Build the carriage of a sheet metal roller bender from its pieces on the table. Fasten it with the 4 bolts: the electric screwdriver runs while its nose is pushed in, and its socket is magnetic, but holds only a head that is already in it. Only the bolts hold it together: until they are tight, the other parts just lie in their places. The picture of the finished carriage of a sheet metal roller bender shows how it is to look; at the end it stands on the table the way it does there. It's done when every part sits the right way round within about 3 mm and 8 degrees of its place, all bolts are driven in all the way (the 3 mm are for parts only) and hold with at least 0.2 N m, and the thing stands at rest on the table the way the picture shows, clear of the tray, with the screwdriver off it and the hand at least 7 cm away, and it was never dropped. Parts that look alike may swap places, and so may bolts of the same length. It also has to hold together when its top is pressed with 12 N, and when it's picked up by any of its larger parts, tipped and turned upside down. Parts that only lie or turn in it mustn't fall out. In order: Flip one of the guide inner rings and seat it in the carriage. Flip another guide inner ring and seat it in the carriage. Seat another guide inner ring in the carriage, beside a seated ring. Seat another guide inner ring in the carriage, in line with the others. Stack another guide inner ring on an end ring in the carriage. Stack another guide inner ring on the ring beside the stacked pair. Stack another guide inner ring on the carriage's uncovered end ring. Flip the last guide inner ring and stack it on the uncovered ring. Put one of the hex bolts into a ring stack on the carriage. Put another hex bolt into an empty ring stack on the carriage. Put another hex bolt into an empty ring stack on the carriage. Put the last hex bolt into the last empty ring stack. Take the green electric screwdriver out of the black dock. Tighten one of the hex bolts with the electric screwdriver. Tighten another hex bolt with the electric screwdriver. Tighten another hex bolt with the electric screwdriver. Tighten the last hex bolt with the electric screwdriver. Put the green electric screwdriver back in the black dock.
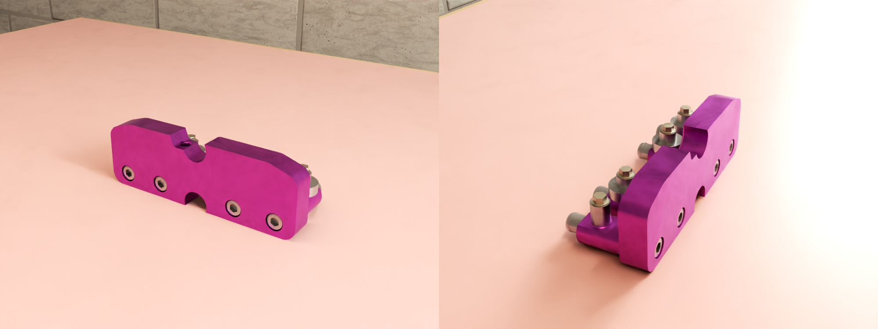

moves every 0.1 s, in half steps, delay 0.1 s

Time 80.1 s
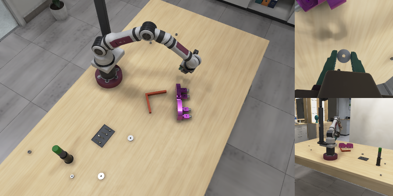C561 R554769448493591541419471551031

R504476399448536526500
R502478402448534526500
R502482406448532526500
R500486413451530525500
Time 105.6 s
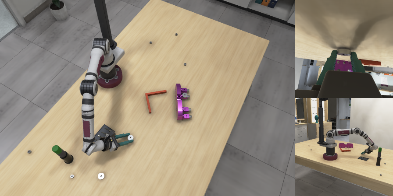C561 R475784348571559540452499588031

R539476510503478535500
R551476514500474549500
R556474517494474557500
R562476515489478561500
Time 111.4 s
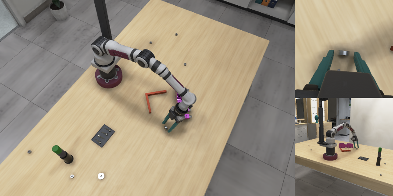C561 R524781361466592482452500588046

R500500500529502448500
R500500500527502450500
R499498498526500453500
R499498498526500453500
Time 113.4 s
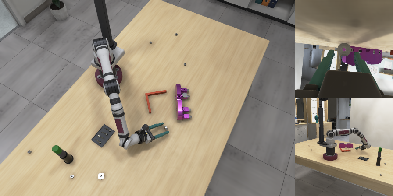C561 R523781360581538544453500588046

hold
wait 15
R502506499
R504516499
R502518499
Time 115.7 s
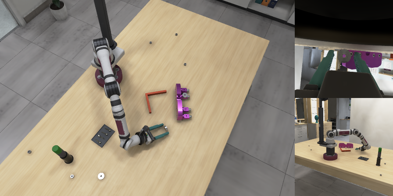C561 R523785360581538544452500588046

R500500500500500500460
R500500500500500500460
R500500500500500500460
R500500500500500500490
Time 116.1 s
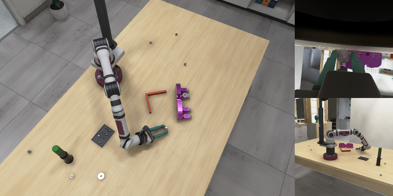C561 R523785360581538544452500588031

R500500500500500500490
R500500500500500500490
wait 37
R502496499
R502482499
R503466501
R503444501500498500500
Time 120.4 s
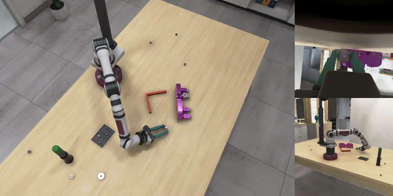C561 R523783360581538544452500588031

R506430504493492498500
R513426513477478495500
R520434521464466493500
R525454523457458491500
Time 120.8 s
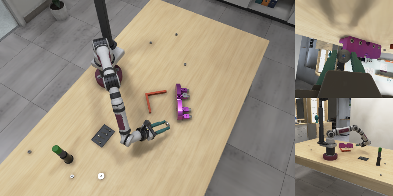C561 R525769361579541546447508584031

R525472523456456490500
R525482523456454490500
R524488521456454490500
R524492521458454489500
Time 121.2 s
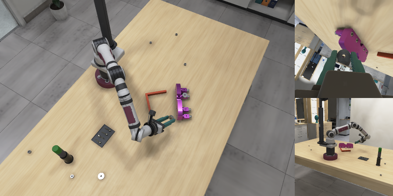C561 R531762366565553554425536555031

R527496523460454488500
R527500523458454489500
R527500523456456490500
R527498523454456490500
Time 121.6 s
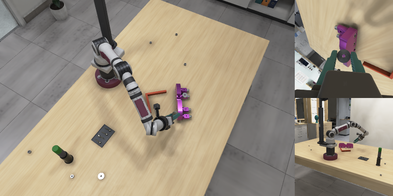C561 R536761371550566555417554511031

R525500523454456490500
R525500523456456490500
R525500523456456490500
R525498523454456490500
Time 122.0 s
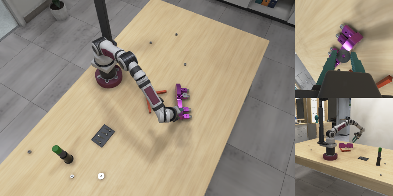C561 R542761377539580545425556465031

R525498523454456490500
R525500523454456490500
R525502523454456490500
R525502523456456490500
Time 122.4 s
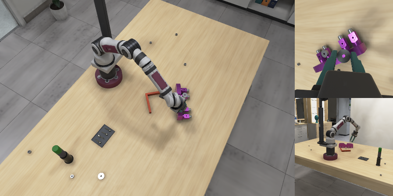C561 R548761382533590527448541425031

R525504523456456490500
R525508523456456490500
R524520521459460491500
R517544518470470493500
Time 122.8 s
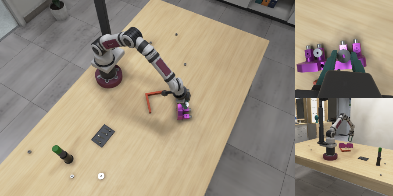C561 R553762387535593507480514403031

R510558509484482495500
R505552502493492498500
R503536501
R500518500
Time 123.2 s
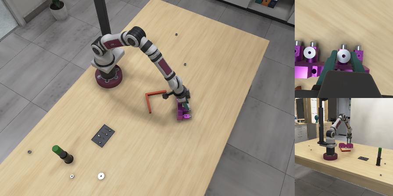C561 R556773390538593498496500400031

hold
hold
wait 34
R500502500
R500508500
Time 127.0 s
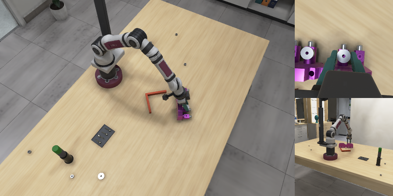C561 R556775390538593498496500400031

R500516500
R502516499
R502510499
R500506500
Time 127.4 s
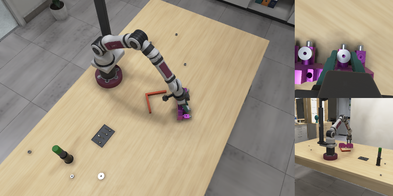C561 R556778390538593498496500400031

R499506503
R499504503
R498504501
hold
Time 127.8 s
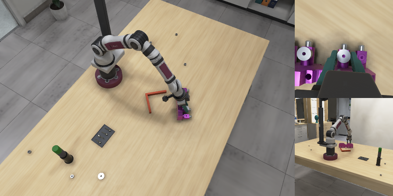C561 R556779390538593498496500400031

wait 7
R500502500500500500515
R500502500500500500504
hold
hold
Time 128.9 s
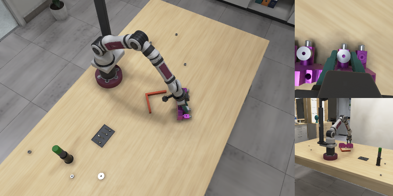C561 R556779390538593498496500400031

hold
R500500500
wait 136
R500494500
R500482500
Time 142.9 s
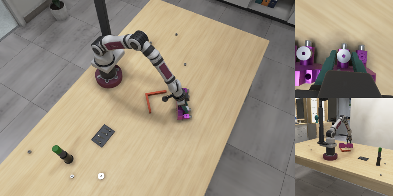C561 R556779390538593498496500400035

R500472500
R500468500
R492458494500502500500
R482440485501506502500
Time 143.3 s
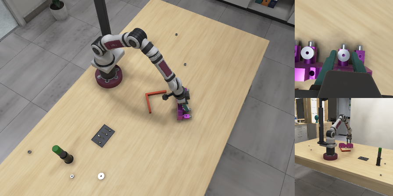C561 R556774390538593498496500400035

R463444472503514501504
R441466452503524503500
R424488439503530503500
R417504435503532503500
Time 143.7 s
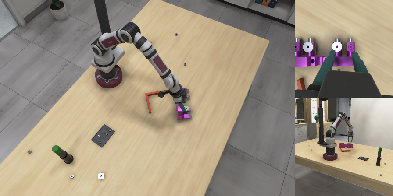C561 R548763384537593495486501401039

R413512437504532505500
R413514437502532506500
R415512438502532506500
R417510437502532506500
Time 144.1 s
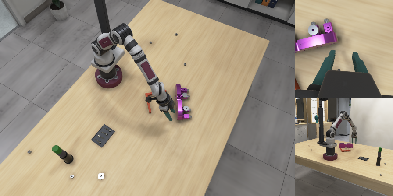C561 R530765370533594490463503407039

R417510437504534505500
R417510435504534505500
R416510434501532504504
R416514434501532504500
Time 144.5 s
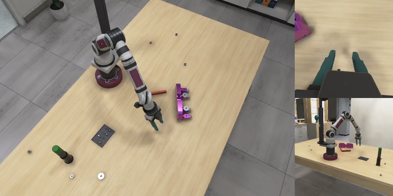C561 R512767356528595485441505419039

R416514434502534506500
R415512432502534506500
R415512432502532506500
R413512432502532506500
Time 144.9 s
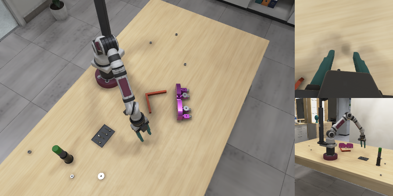C561 R494769341522596481424505435043

R413510432501534504500
R416510434501534504500
R416510434502532506500
R417510431502532506500
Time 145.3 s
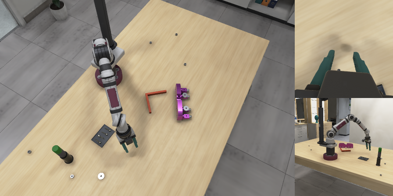C561 R476771327515597479410504456043

R417510431501532504504
R415512432501532504500
R417514435501532504500
R420516439501532504500
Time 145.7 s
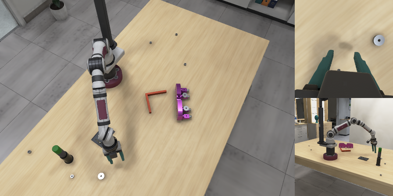C561 R458773312508598480403503478047

R431514446501528504500
R441514452499522504500
R458518464499516504500
R473526477499510503503
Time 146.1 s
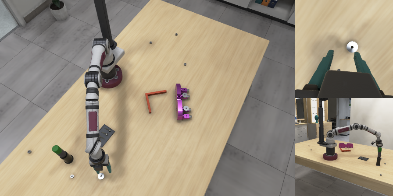C561 R443776300502598481400501498047

R488526489498506501500
hold
R499504498498500501496
hold
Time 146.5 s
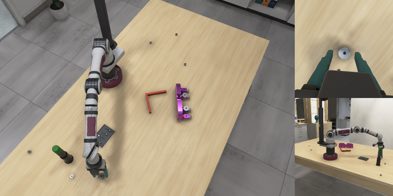C561 R439780297500598481400500503050

hold
hold
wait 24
R500502500
R498512501
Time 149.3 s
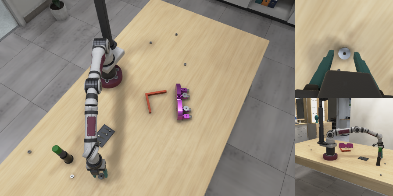C561 R439780297500598480400500503045

R496520499
R498520501
R500516500
R500514500
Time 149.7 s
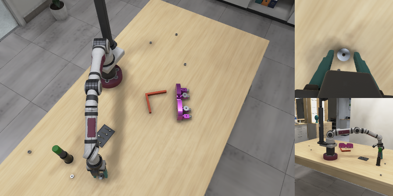C561 R439784297500598480400500503045

R500510500
hold
hold
R500500500500500500460
R500500500500500500460
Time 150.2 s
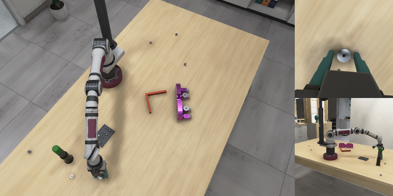C561 R439786297500598480400500503045

R500500500500500500460
R500500500500500500466
hold
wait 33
R500494500
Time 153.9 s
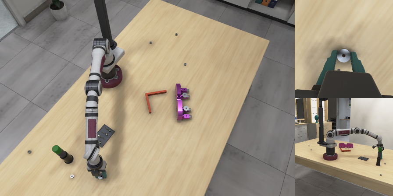C561 R439786297500598480400500503031

R503482503
R516474509500504500500
R534476520502508499500
R554480534502512499500
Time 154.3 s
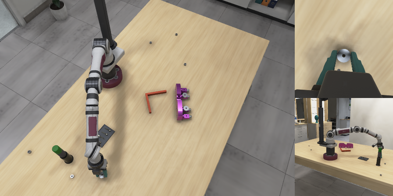C561 R441782299499598480400500505031

R572482549500518500500
R583480558502520499500
R586480561502520499500
R586482559502520499500
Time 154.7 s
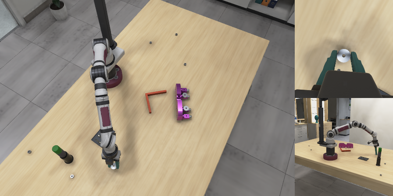C561 R457778309497598480402500518031

R588484559502520499500
R586484559504520499500
R585482558502520499500
R585480558502522499500
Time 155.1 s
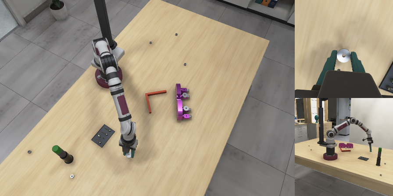C561 R476774322494598481406500533031

R586480559502522499500
R586480559502520499500
R586480559501520497500
R585480562501520497500
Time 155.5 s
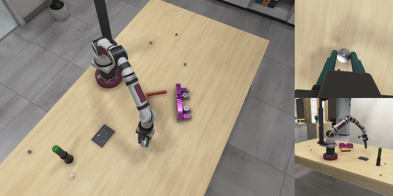C561 R494770335491598482412500547031

R585480562502520499500
R584480560502520499500
R584482560502520499500
R585484562502522499500
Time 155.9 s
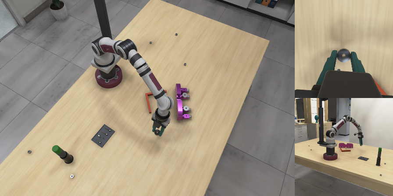C561 R512766349488598484420500560031

R586482561501522497500
R588480561501520497500
R590478558502520499500
R585480556500520500500
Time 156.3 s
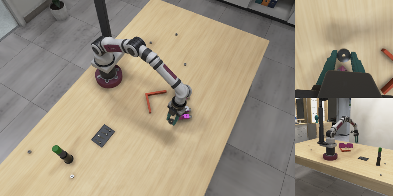C561 R531761362486598487431500572031

R579486553500518500500
R574498549502516499500
R568516544501516497500
R554540534499512498500
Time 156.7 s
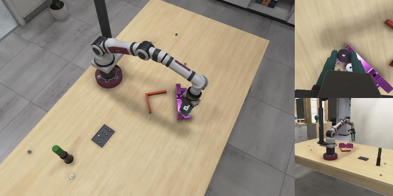C561 R548759374484598489441499581031

R527568518499506498500
R510576505
R504562501
R502538499
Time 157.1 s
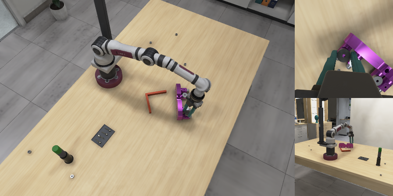C561 R553773378484598490445499583031

R499516498
R499504498
hold
hold
hold
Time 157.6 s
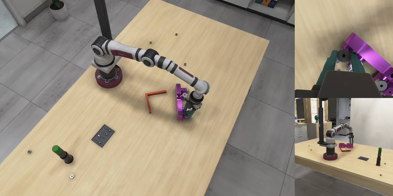C561 R553776377484598490445500583031

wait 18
R503502501
R505506502
R505510502
R504512501
R502510499
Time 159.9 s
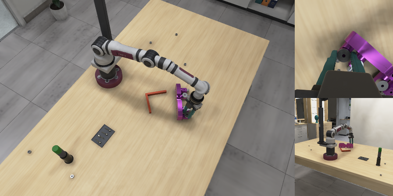C561 R554778378484598490445500583031

R500508500
R500506500
R500504500
R499504498
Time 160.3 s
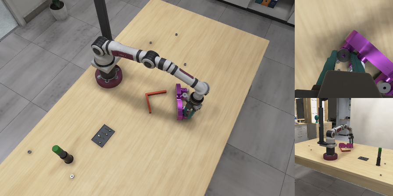C561 R554780378484598490445500583031

hold
hold
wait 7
R497500499
hold
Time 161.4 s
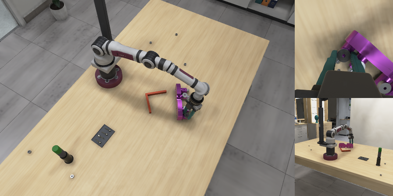C561 R554780378484598490445500583031

hold
R498502501
hold
hold
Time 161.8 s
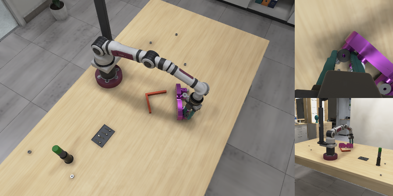C561 R553780377484598490445500583031

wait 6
R500502500500500500515
R500502500500500500504
hold
hold
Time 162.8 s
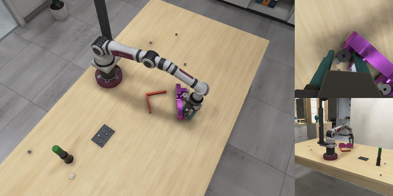C561 R553780377484598490445500583046

hold
hold
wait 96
R500492500
R501480502
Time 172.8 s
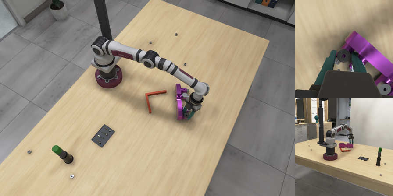C561 R553780377484598490445500583035

R501472502
R498468501
R499454503
R499432509503496501500
